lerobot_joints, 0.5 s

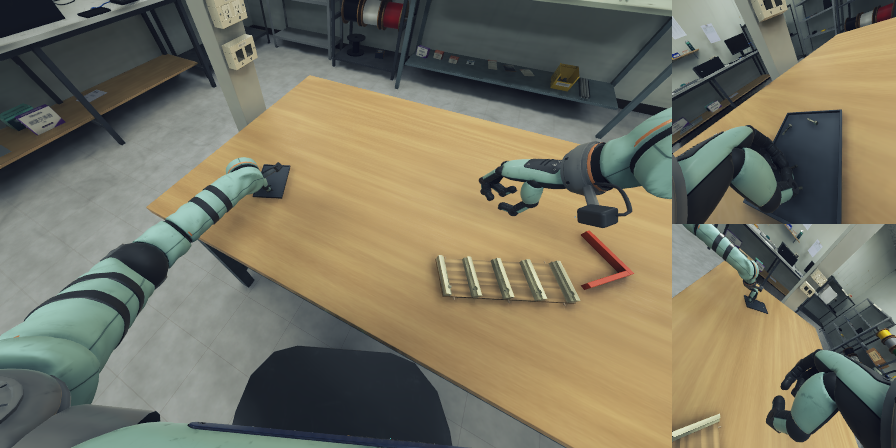R joints 86 102 -76 133 102 -51 36, 421 -253 251, 0 0 -100, 82 57 0, 4, tips 15 28 91, 15 52 92, 5 36 63. L joints 48 35 -36 68 39 -72 107, 657 274 1, 21 -27 -94, -71 -71 5, 0, tips 15 -33 90, 16 -46 91, 6 -37 62. Torso joints 227. Base. Head 4 48. Camera 145 5 578, 55 5 -83, 7 -100 -1
{"right_j1.pos": 86.5, "right_j2.pos": 101.8, "right_j3.pos": -76.1, "right_j4.pos": 133.5, "right_j5.pos": 101.9, "right_j6.pos": -51.3, "right_j7.pos": 35.6, "right_grip.pos": 5, "right_thumb_x.pos": 14.6, "right_thumb_y.pos": 27.5, "right_thumb_z.pos": 90.6, "right_index_x.pos": 15.2, "right_index_y.pos": 51.5, "right_index_z.pos": 91.7, "right_middle_x.pos": 5.1, "right_middle_y.pos": 36.3, "right_middle_z.pos": 62.6, "left_j1.pos": 47.6, "left_j2.pos": 35.4, "left_j3.pos": -35.7, "left_j4.pos": 67.5, "left_j5.pos": 39.3, "left_j6.pos": -71.6, "left_j7.pos": 106.9, "left_grip.pos": 0, "left_thumb_x.pos": 14.9, "left_thumb_y.pos": -33.3, "left_thumb_z.pos": 90.2, "left_index_x.pos": 15.6, "left_index_y.pos": -46.2, "left_index_z.pos": 91.4, "left_middle_x.pos": 5.6, "left_middle_y.pos": -37.0, "left_middle_z.pos": 62.4, "t1.pos": 226.7, "forward.pos": 0.0, "left.pos": 0.0, "turn_left.pos": 0.0, "pan.pos": 4.1, "tilt.pos": 48.0}

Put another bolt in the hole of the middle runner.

{"right_j1.pos": 86.5, "right_j2.pos": 101.7, "right_j3.pos": -76.1, "right_j4.pos": 133.3, "right_j5.pos": 101.9, "right_j6.pos": -51.4, "right_j7.pos": 35.6, "right_grip.pos": 5, "right_thumb_x.pos": 14.5, "right_thumb_y.pos": 26.9, "right_thumb_z.pos": 89.8, "right_index_x.pos": 14.8, "right_index_y.pos": 51.6, "right_index_z.pos": 92.1, "right_middle_x.pos": 5.1, "right_middle_y.pos": 36.4, "right_middle_z.pos": 62.0, "left_j1.pos": 47.6, "left_j2.pos": 35.1, "left_j3.pos": -35.9, "left_j4.pos": 66.6, "left_j5.pos": 38.9, "left_j6.pos": -70.8, "left_j7.pos": 106.7, "left_grip.pos": 0, "left_thumb_x.pos": 15.0, "left_thumb_y.pos": -35.9, "left_thumb_z.pos": 88.3, "left_index_x.pos": 16.3, "left_index_y.pos": -42.6, "left_index_z.pos": 90.3, "left_middle_x.pos": 5.7, "left_middle_y.pos": -37.0, "left_middle_z.pos": 59.5, "t1.pos": 226.6, "forward.pos": -0.1, "left.pos": -0.1, "turn_left.pos": 0.0, "pan.pos": 4.0, "tilt.pos": 48.0}
